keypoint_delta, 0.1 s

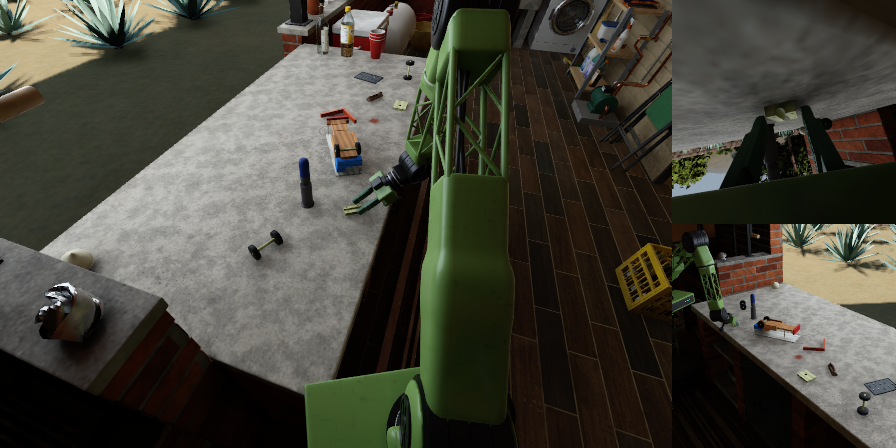R 70 725 728, -77 61 -19, 24 0 -97, 42. Base. Head -8 48. Camera 739, 0 74 67, 100 0 0

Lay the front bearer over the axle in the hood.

R495504499 B500500500 E501500
